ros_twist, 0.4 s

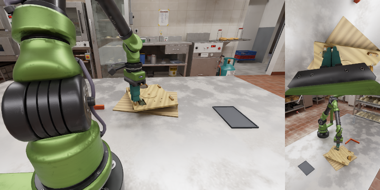R 342 -104 57, 0 -1 -100, 84 54 -1, 6. Camera -174 -122 314, 90 -2 -43, -3 -100 -1

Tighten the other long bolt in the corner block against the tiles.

twist: {linear: {x: -0.010, y: 0.000, z: 0.001}, angular: {x: 0.00, y: 0.00, z: -1.40}}
gripper: {position: 0.007}
